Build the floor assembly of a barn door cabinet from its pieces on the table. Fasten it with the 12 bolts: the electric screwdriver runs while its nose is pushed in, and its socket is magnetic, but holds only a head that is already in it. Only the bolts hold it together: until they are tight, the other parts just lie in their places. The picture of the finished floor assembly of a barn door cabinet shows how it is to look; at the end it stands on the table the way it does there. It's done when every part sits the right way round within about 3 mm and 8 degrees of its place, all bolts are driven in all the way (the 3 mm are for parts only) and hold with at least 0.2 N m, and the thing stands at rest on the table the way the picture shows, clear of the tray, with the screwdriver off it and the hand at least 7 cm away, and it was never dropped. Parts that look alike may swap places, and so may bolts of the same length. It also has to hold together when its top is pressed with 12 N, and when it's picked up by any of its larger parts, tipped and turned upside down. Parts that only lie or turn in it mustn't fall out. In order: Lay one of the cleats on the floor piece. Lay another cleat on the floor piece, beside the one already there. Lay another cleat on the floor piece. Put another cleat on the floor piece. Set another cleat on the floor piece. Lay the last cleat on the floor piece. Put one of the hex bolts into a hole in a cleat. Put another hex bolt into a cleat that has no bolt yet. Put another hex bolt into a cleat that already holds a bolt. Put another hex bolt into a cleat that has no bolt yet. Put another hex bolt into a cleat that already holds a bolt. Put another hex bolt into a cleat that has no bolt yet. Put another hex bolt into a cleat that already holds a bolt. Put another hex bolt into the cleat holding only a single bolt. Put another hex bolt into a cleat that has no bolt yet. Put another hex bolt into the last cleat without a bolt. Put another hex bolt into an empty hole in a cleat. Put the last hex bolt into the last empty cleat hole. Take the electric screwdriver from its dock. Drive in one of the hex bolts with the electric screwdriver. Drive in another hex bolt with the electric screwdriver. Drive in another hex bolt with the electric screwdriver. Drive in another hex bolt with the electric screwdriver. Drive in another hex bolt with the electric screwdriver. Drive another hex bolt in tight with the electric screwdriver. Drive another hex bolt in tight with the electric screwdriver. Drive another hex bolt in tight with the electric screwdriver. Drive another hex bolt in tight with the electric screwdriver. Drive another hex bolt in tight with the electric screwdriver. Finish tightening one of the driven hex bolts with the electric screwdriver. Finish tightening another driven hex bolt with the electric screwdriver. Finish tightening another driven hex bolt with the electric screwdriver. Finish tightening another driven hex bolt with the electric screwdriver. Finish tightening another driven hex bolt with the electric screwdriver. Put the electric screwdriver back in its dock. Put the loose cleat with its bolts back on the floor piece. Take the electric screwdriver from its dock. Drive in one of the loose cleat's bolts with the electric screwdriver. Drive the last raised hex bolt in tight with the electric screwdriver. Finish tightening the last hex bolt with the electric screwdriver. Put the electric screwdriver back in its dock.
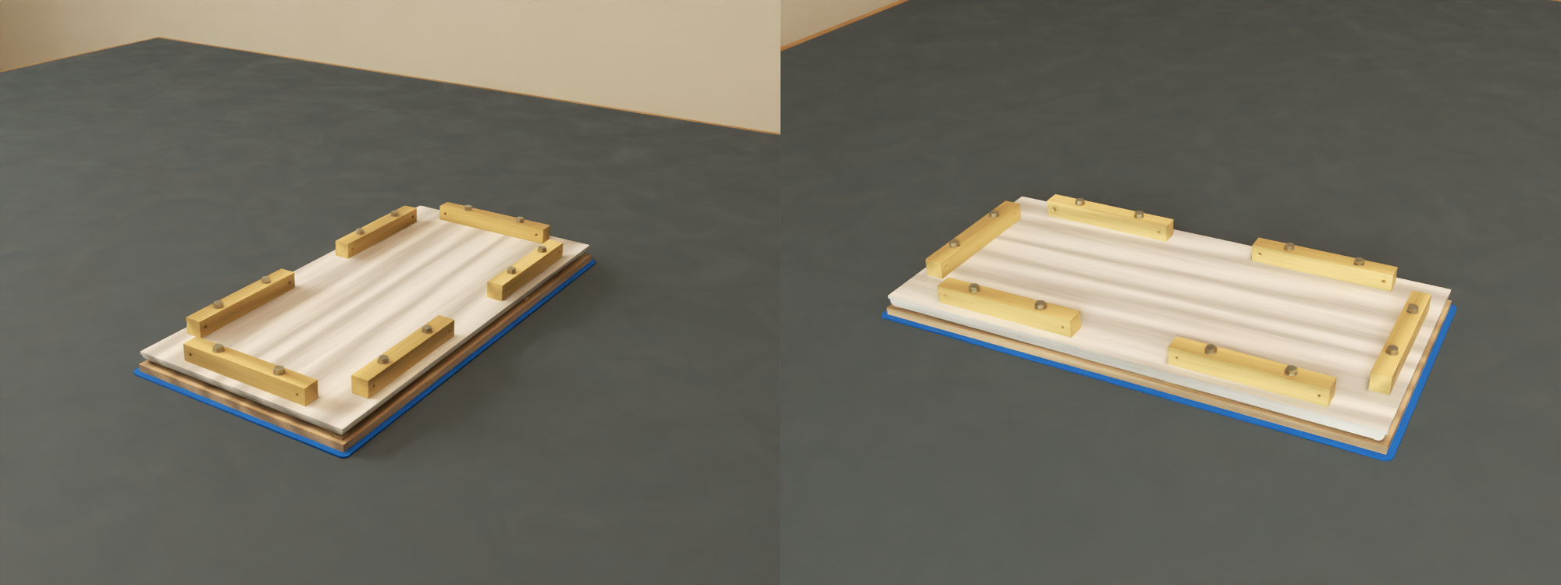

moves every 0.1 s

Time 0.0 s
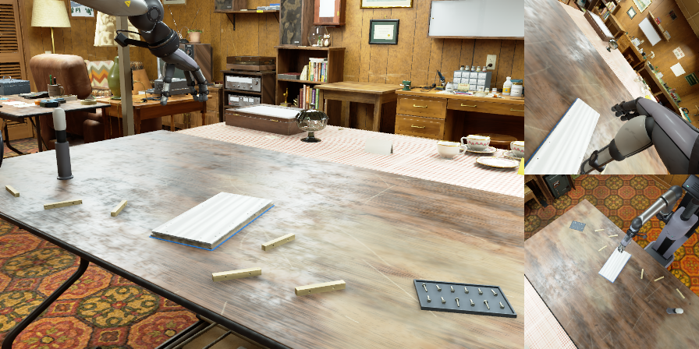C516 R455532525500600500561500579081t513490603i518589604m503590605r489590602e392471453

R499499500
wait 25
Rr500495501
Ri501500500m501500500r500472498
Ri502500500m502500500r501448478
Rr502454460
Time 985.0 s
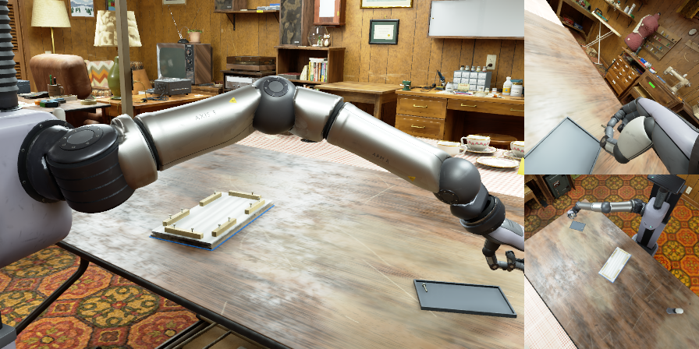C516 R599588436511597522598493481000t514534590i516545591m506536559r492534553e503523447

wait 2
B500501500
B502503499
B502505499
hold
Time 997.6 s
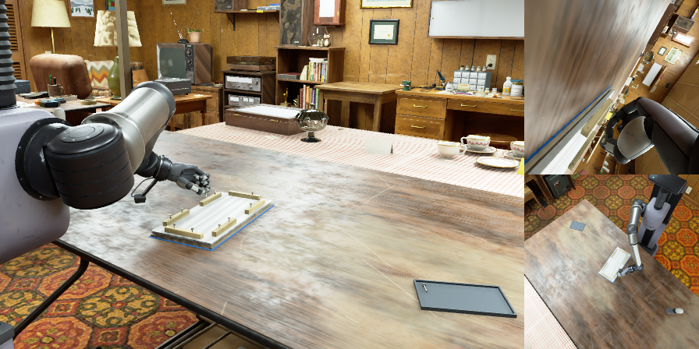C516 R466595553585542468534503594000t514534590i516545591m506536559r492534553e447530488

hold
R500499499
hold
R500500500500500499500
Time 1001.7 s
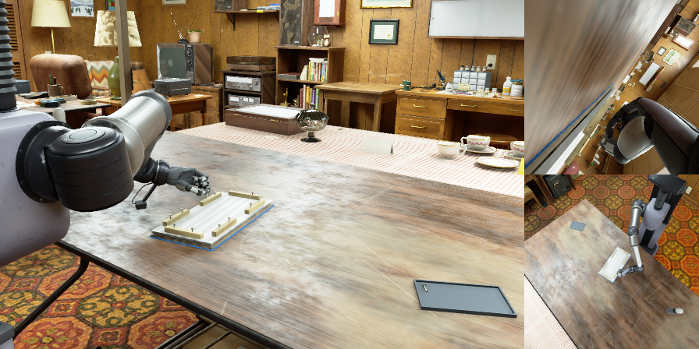C516 R466595553588535466535502594000t514534590i516545591m506536559r492534553e445535489

hold
R500502499e507506500
hold
hold
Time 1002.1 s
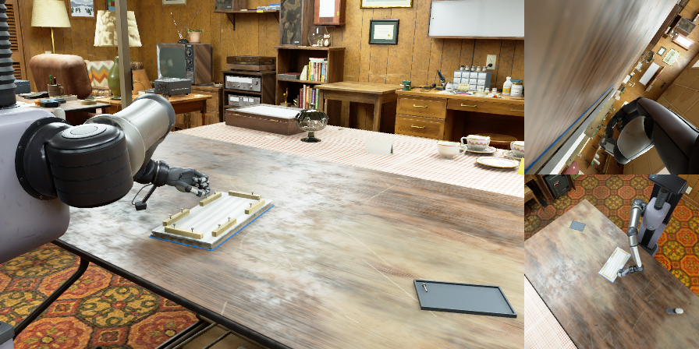C516 R466595553588535466535502594000t514534590i516545591m506536559r492534553e446536489

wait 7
R500500499
hold
R501499499
hold
hold
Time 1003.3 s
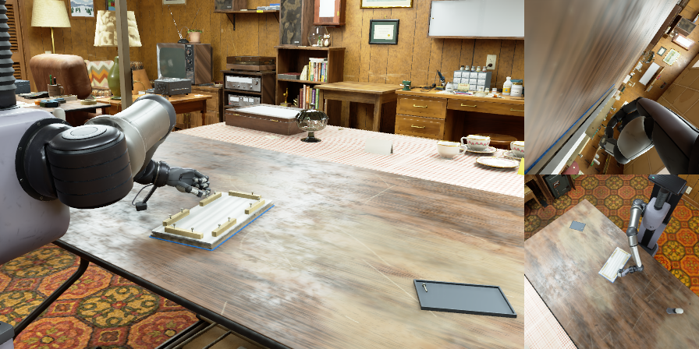C516 R466595552588535466535502594000t514534590i516545591m506536559r492534553e447536489

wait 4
R499500499
hold
R499502499
hold
R499503499
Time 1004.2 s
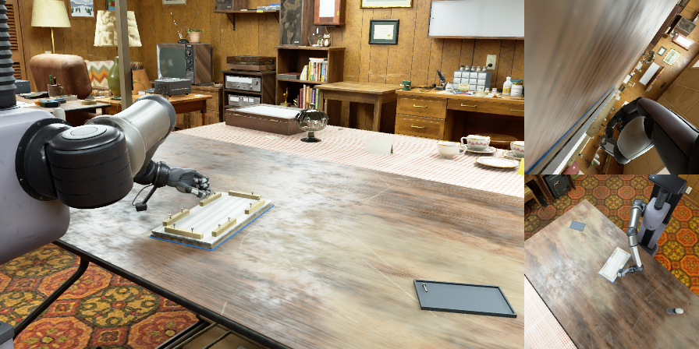C516 R466596552588535466535502594000t514534590i516545591m506536559r492534553e447536489

R499503500
hold
hold
hold
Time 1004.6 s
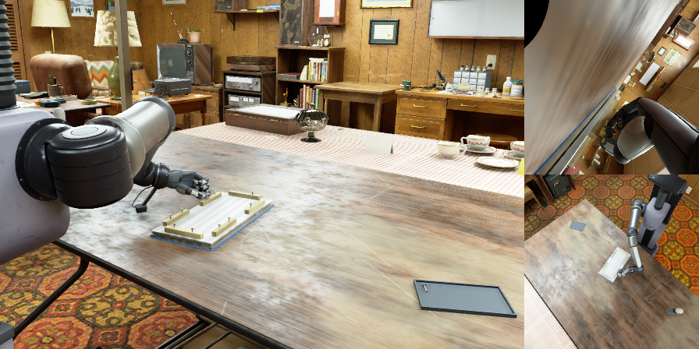C516 R466597552588535466535502594000t514534590i516545591m506536559r492534553e446537489

hold
hold
hold
hold
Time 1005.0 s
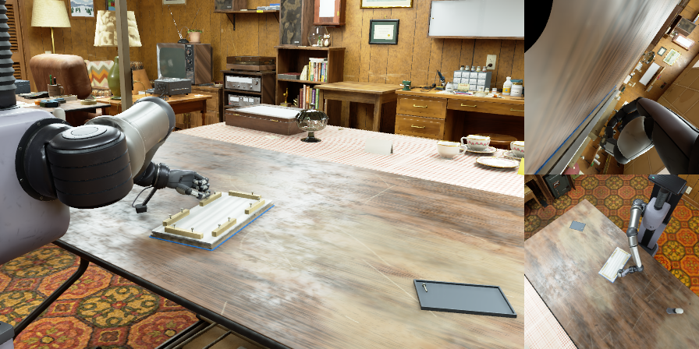C516 R466597552588535466535502594000t514534590i516545591m506536559r492534553e446537489

hold
hold
hold
hold
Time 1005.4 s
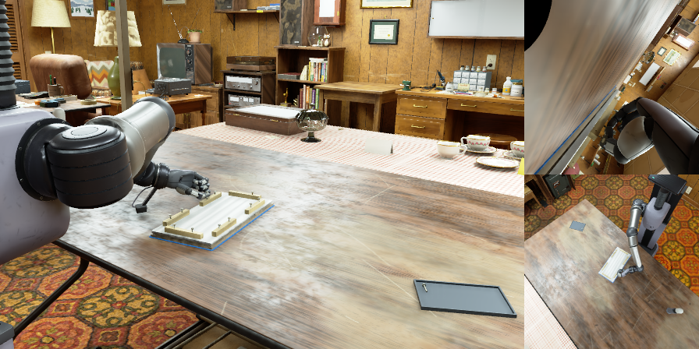C516 R466597552588535466535502594000t514534590i516545591m506536559r492534553e446537489

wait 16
R500498499
R500496499501499501500
R500493499502499503500
R500491499503498507500
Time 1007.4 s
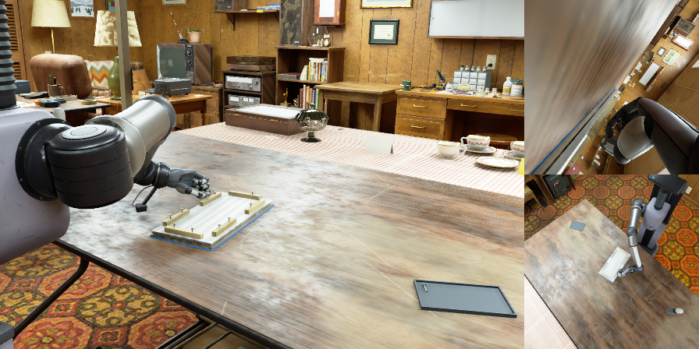C516 R466596552587536467534502594000t514534590i516545591m506536559r492534553e447536489

R499489499505497512500
R499487499507496517500e527473492
R498487499508497520500
R497487499508498522500
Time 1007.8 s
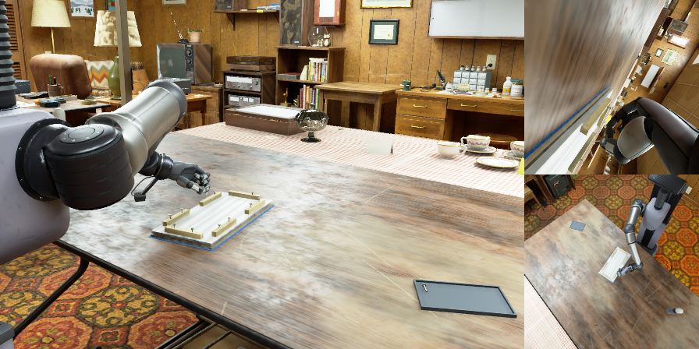C516 R466593553582551473531501595000t514534590i516545591m506536559r492534553e454528487

R495488500508499523500
R492489501508500524500
R488492503508500524500
R485494505507500524500
